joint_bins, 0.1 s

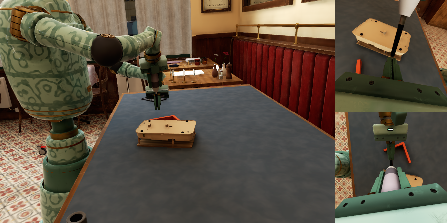R joints 76 31 -79 103 107 -89 -4, 448 -44 224, 0 35 -94, 99 16 6, 33. L joints 38 26 -53 82 112 -66 127, 449 15 102, -4 -84 -55, -100 4 0, 2. Torso joints 374. Base. Camera 474 -1170 465, 2 95 -31, 100 -4 -6

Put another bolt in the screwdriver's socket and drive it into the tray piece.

128 129 128 128 128 128 128 54 128 128 128 128 128 128 128 1 128 128 128 128
